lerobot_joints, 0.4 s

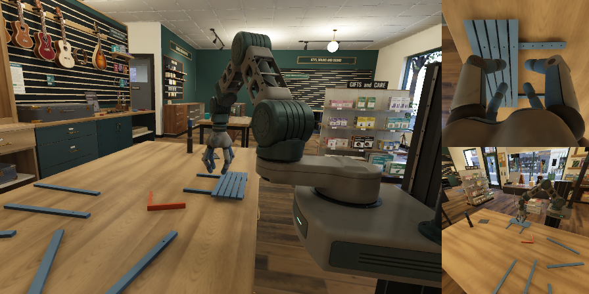R joints -1 60 35 98 0 47 -13, 437 -349 102, 0 0 -100, 69 -72 0, 56, tips 0 -38 158, 37 0 157, 0 37 158, -37 0 158. Torso joints 589. Base. Camera 277 583 398, 16 -96 -21, -99 -17 4
{"j1.pos": -1.3, "j2.pos": 60.2, "j3.pos": 35.2, "j4.pos": 98.2, "j5.pos": 0.1, "j6.pos": 46.8, "j7.pos": -13.1, "grip.pos": 35, "thumb_x.pos": 0.0, "thumb_y.pos": -37.6, "thumb_z.pos": 157.8, "index_x.pos": 37.3, "index_y.pos": 0.0, "index_z.pos": 157.5, "middle_x.pos": 0.0, "middle_y.pos": 37.3, "middle_z.pos": 157.5, "ring_x.pos": -37.3, "ring_y.pos": 0.0, "ring_z.pos": 157.6, "t1.pos": 589.2, "forward.pos": 0.0, "left.pos": 0.0, "turn_left.pos": 0.0}

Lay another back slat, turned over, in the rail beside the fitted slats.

{"j1.pos": -5.6, "j2.pos": 61.7, "j3.pos": 30.8, "j4.pos": 103.2, "j5.pos": 0.1, "j6.pos": 46.1, "j7.pos": -9.7, "grip.pos": 35, "thumb_x.pos": 0.0, "thumb_y.pos": -37.6, "thumb_z.pos": 157.8, "index_x.pos": 37.4, "index_y.pos": 0.0, "index_z.pos": 157.4, "middle_x.pos": 0.0, "middle_y.pos": 37.8, "middle_z.pos": 157.4, "ring_x.pos": -37.8, "ring_y.pos": 0.0, "ring_z.pos": 157.5, "t1.pos": 589.2, "forward.pos": 0.0, "left.pos": 0.0, "turn_left.pos": 0.0}
